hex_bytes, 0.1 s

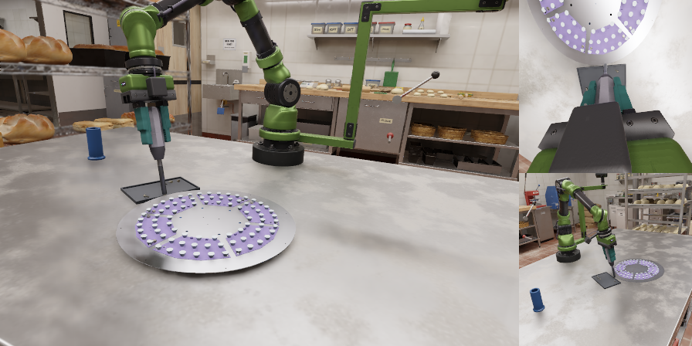R -208 134 628, 15 98 -14, -69 1 -73, 30. Camera 263, 2 30 95, 100 -5 0

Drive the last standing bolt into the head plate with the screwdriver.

7F08017F1800800800FF4
